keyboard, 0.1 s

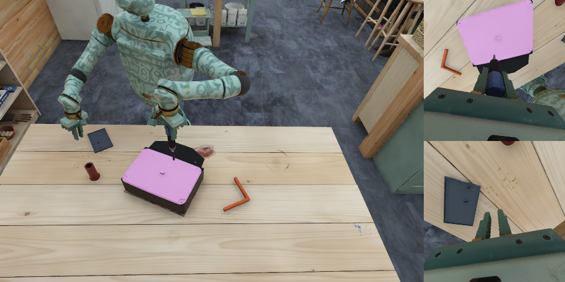R -604 971 842, -11 98 -15, -47 -18 -86, 16. L -126 761 684, -1 100 0, -66 -1 75, 27. Base. Camera 1083, 3 76 65, 100 -4 0

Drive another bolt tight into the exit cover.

R> d5 f4 w6 k2 e9 l1 x3 L> d11 s2 x27
